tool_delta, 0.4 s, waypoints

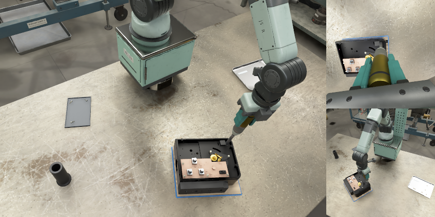R 298 604 424, -5 100 8, 98 3 17, 33. Camera 829, 6 80 60, 100 -8 0

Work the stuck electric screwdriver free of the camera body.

R497501500502501500467
